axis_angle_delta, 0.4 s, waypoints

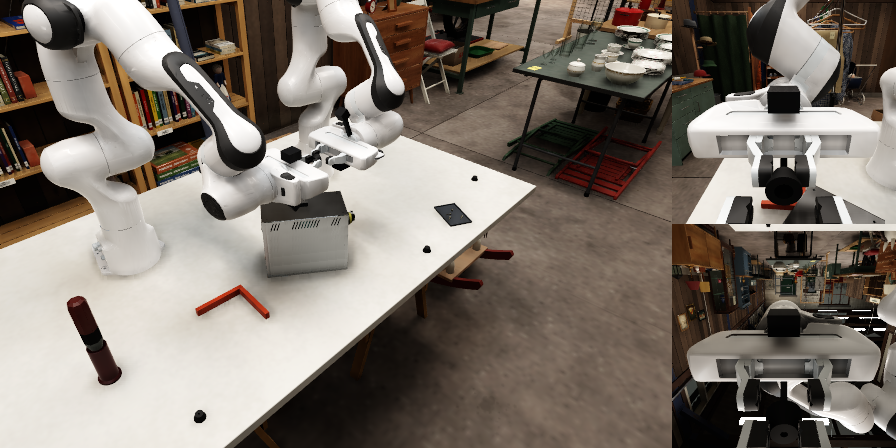R 450 -12 330, 0 100 0, -100 0 0, 17. L 450 28 328, -1 -100 0, -100 1 0, 38. Camera 1175 -676 847, -57 58 -58, 72 70 0

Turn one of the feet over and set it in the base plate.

right position: 0.0 0.0 0.0; rotation: -0.85 -0.31 0.43 0.2; gripper: 1.5
left position: -0.1 -1.1 0.0; rotation: 0.27 0.24 0.93 0.1
